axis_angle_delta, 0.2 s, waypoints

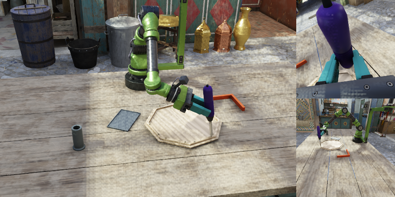R 537 172 914, 30 88 -37, 92 -36 -12, 33. Camera 1481 -205 1527, -86 14 -50, 16 99 1

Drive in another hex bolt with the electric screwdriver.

position: -0.5 1.5 0.2; rotation: -0.95 -0.30 0.01 6.9; gripper: 0.0
